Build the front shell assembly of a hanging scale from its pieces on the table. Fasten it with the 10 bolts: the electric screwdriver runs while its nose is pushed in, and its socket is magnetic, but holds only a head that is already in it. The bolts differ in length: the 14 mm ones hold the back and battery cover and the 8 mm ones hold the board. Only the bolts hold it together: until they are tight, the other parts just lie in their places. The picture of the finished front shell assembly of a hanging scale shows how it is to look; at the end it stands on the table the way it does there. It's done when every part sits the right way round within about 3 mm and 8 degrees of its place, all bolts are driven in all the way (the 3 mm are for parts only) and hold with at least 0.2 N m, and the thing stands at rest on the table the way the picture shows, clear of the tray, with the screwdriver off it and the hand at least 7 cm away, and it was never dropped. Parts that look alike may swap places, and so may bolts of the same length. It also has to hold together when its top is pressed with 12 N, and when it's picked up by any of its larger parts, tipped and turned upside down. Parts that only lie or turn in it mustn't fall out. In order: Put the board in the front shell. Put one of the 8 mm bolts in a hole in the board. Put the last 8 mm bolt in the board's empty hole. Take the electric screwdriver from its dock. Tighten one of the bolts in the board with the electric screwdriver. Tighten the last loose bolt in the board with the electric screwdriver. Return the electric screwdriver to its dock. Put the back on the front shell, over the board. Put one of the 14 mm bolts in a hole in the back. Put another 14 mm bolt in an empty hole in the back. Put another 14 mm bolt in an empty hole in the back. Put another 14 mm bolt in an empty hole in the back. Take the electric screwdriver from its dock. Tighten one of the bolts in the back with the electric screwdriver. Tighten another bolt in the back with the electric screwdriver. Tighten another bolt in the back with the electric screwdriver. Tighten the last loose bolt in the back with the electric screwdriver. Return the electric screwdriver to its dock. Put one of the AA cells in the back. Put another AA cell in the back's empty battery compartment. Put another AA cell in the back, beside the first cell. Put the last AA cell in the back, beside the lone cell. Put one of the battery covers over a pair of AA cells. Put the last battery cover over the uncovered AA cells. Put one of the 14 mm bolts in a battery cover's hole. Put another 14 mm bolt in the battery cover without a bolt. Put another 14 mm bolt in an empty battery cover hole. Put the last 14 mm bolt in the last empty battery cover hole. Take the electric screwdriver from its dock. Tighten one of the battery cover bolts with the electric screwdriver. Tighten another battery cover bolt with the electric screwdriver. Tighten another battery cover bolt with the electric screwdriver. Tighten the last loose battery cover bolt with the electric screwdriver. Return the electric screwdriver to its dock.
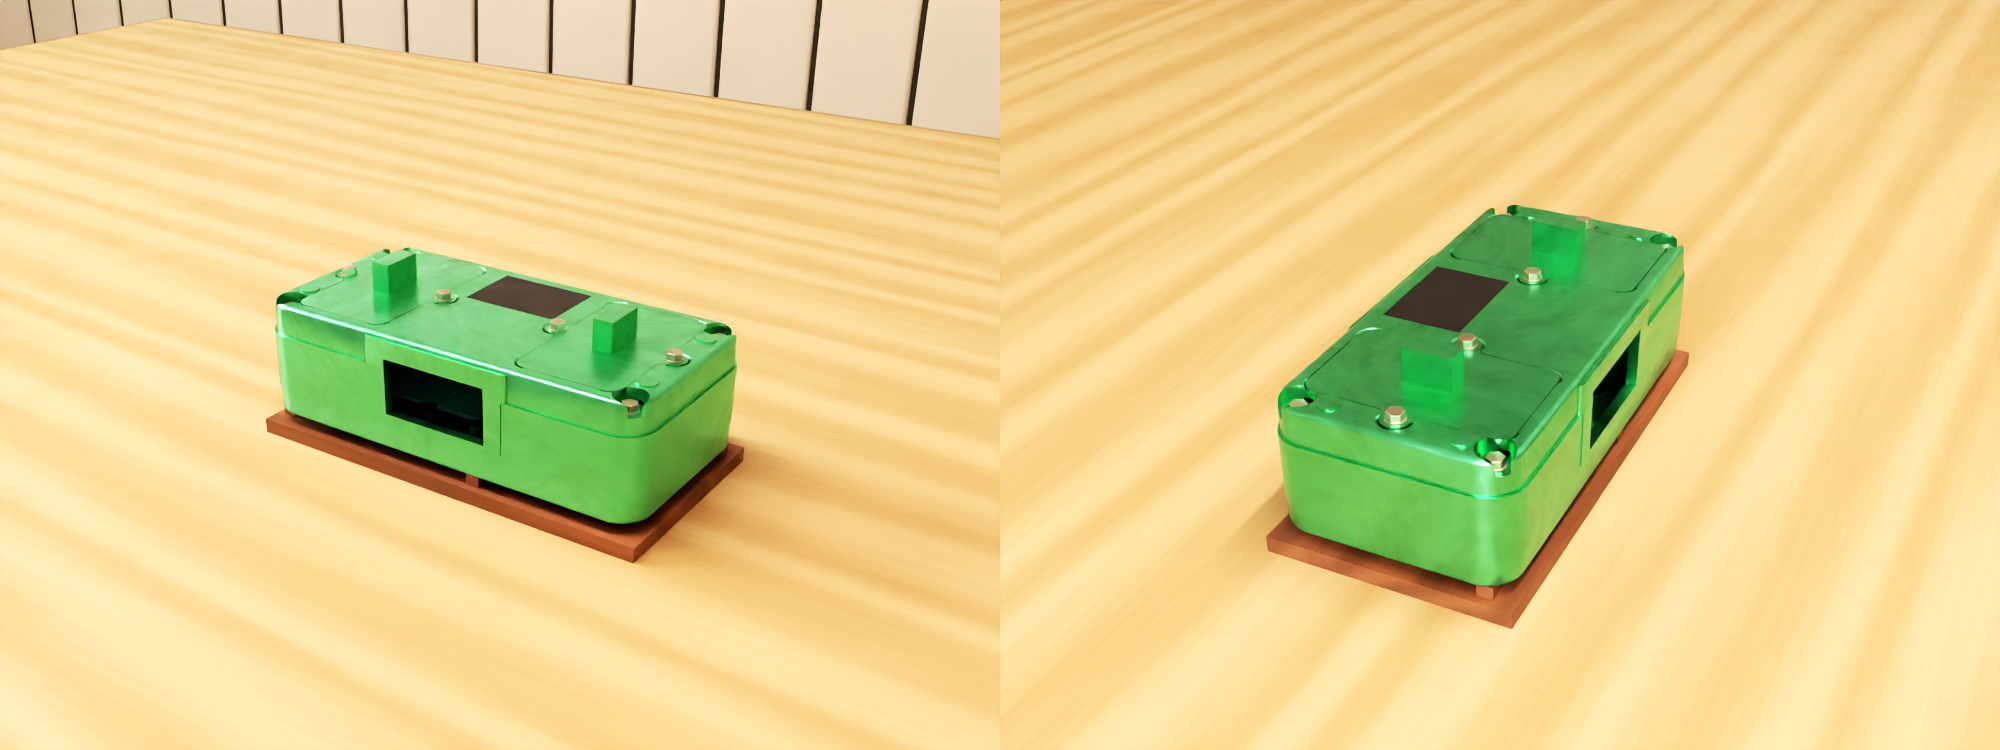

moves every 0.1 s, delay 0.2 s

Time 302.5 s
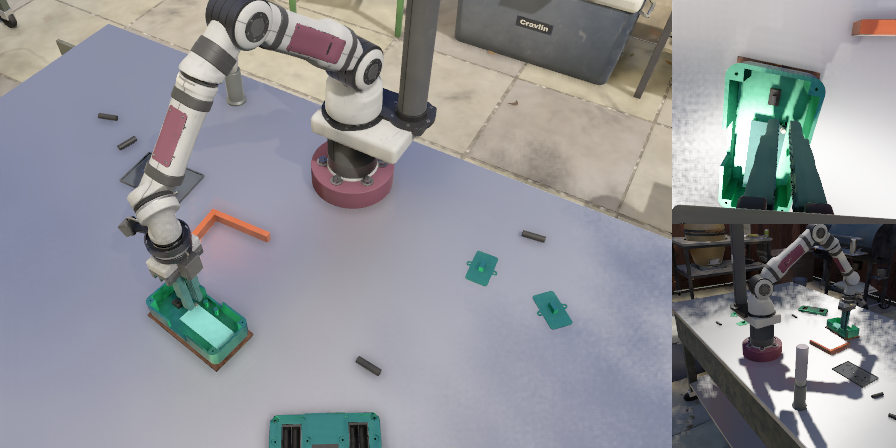C552 R434731391503600498553500585010

R495472518505502504500
R492480533511505508500
R490494548517508512500
R489503556519509515500
R488505558520509517500
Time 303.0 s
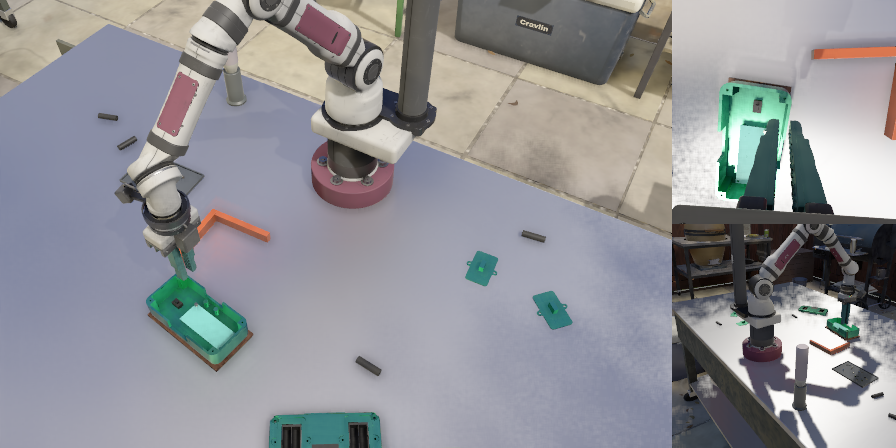C552 R431721405492599512560495580010

R488506559520508518500
R488506558520508518500
R489505557519508519500
R489504557518507520500
R489504553517506519500
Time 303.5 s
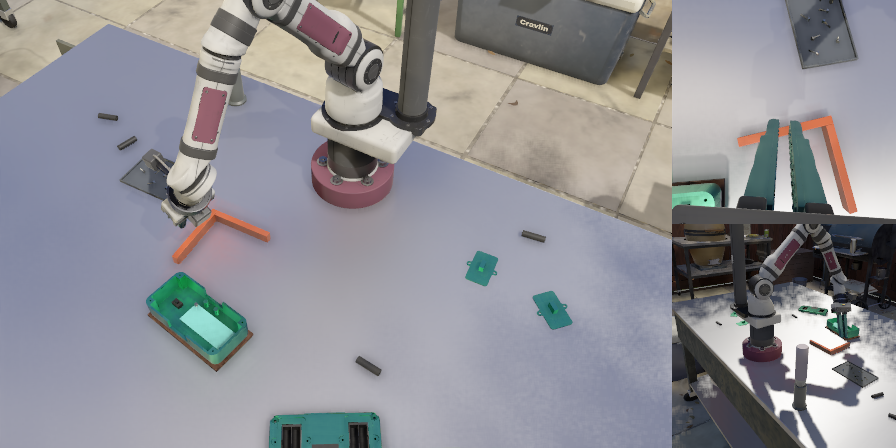C552 R425724436467582547574491567010

R490503548515505518500
R492504541512504515500
R494505531508503511500
R495506523505501507500
R497507517503500503500
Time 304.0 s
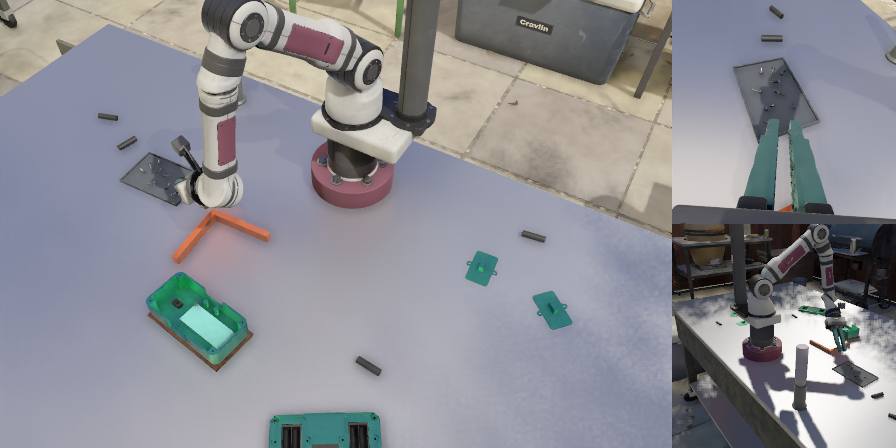C552 R420726460452558566581499559010

R499507511502500501500
R499506505501501501500
R499504502
R500502500
hold
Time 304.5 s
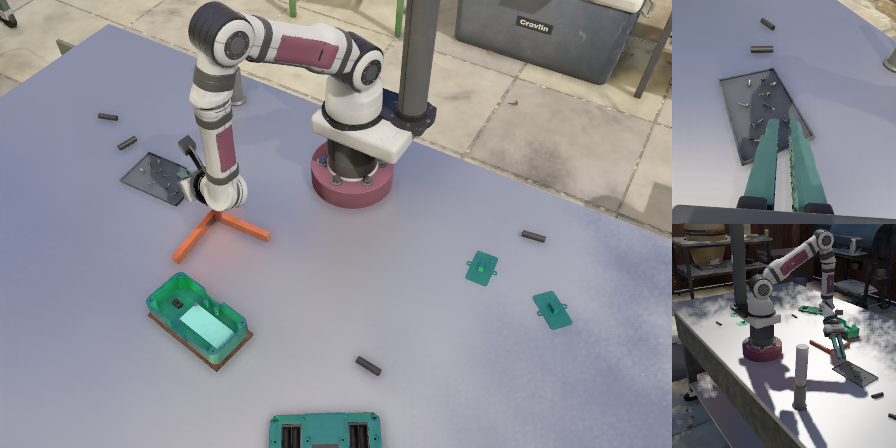C552 R418729465451554568581500558010

R500500500
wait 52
R498502503
R496505506
R495507509
R494508511500499500500
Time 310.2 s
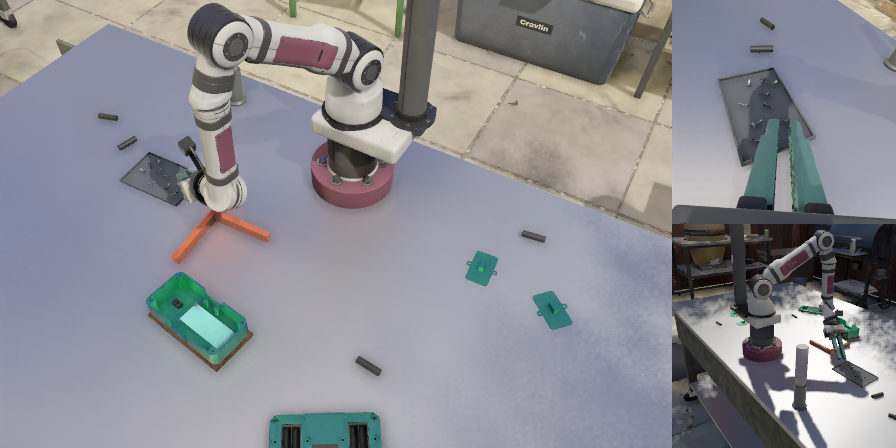C552 R418730466451554568581500558010

R494508511
R495507510
R496506507
R497506504
R498505502
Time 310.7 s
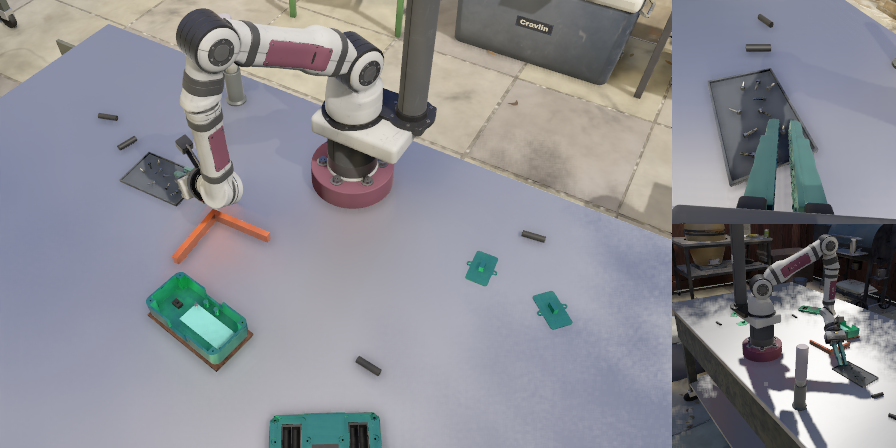C552 R415734472451554568581500559010

R499503501
R500502500
R500502499
R500502499
R500502500
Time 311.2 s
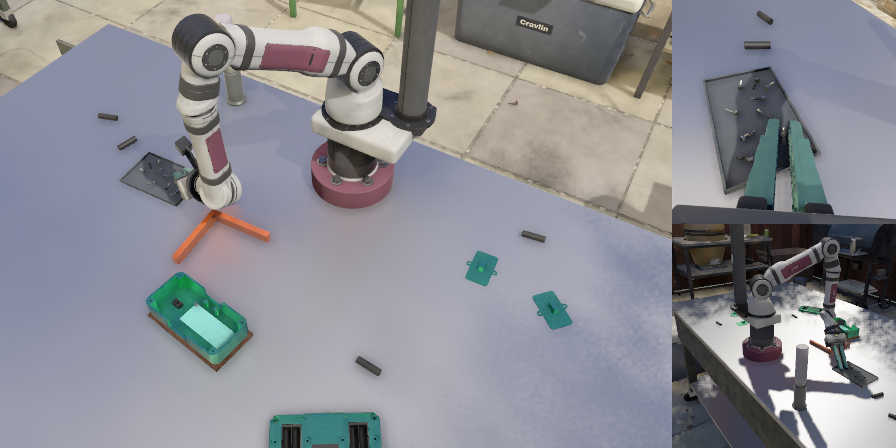C552 R414736473451554568581500559010

hold
hold
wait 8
R500501500500500500497
hold
R500501500499500500497
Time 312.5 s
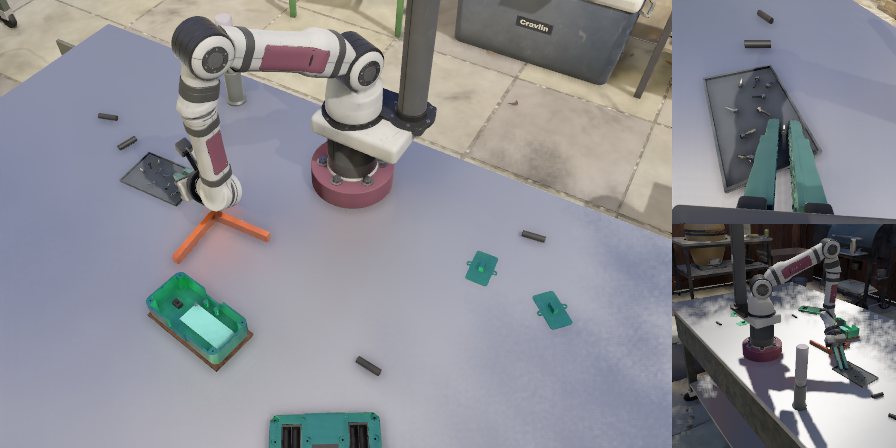C552 R414736472450554568581500559008

hold
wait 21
R500500500
R500497500
R500495500500503499500
R500495500499510499500
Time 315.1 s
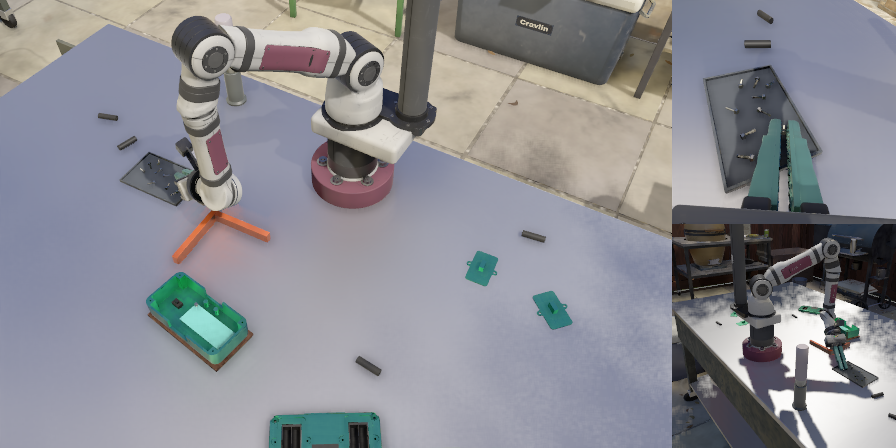C552 R414736472450554568581501559006

R500495500498517499500
R500495500498523500500
R500497499499526500500
R500500499501527500500
R500502498502526500500
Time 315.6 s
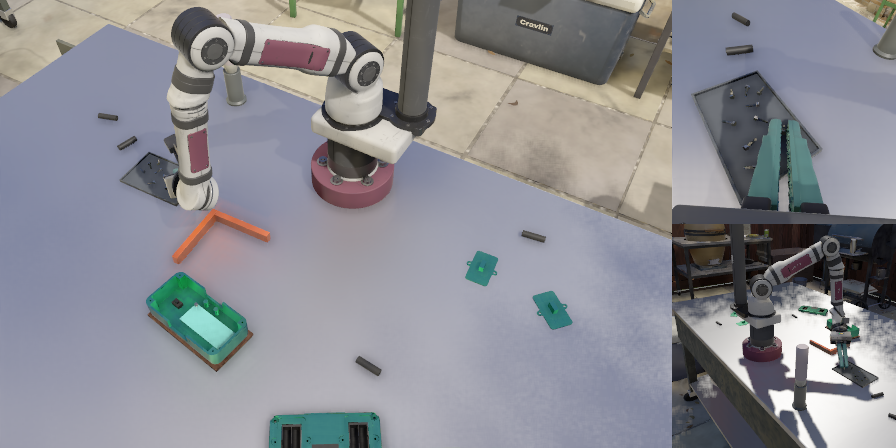C552 R414733472472556578594501533006

R500503499502523500500
R500504500502518500500
R500507500501509501500
R500507500
hold
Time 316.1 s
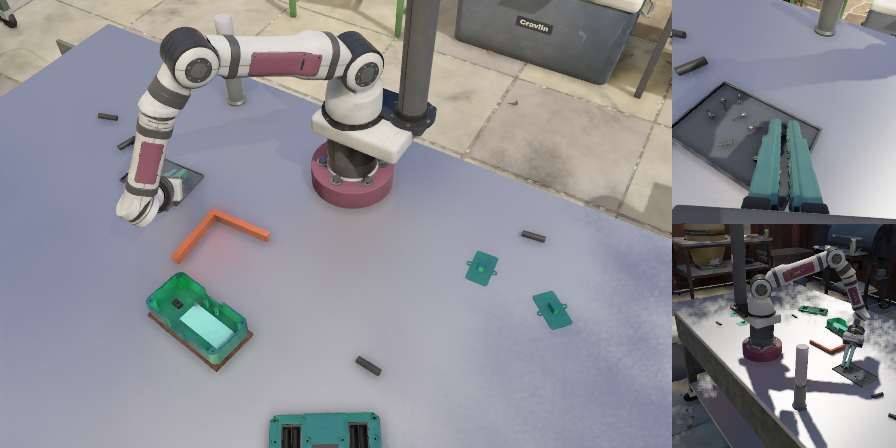C552 R414735472506554584600500492006

R499501500
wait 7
R500501500500500500504
hold
hold
hold
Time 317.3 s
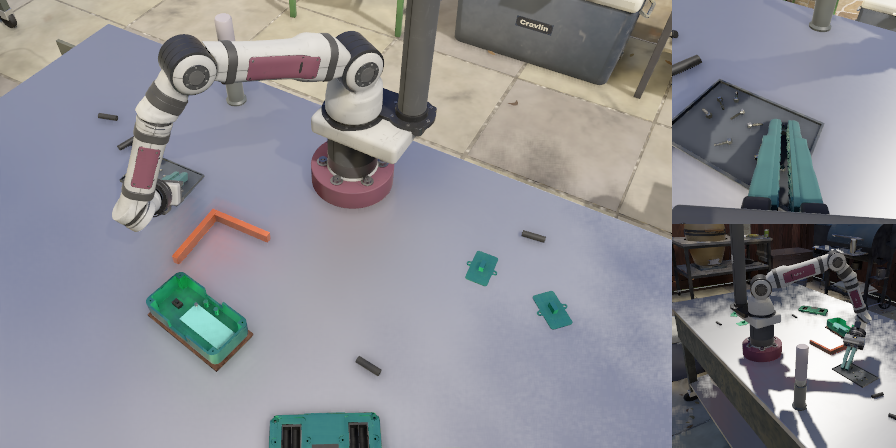C552 R414736472506553584600501492006

hold
hold
hold
hold
hold
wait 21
